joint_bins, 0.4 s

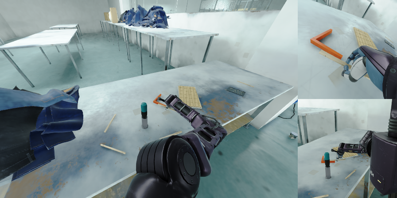R joints -50 43 57 90 29 -63 80, 135 -680 42, 23 -6 -97, -26 -97 0, 1, tips 15 29 90, 16 47 92, 6 38 53, -8 36 47, -18 35 43. Torso joints 635. Base. Head -70 39. Camera 77 -84 607, 26 -73 -63, -94 -33 0

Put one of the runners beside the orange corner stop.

132 125 122 123 125 135 128 0 128 128 128 128 128 128 128 128 128 128 128 128 128 128 128 128 128 128 128 128 128
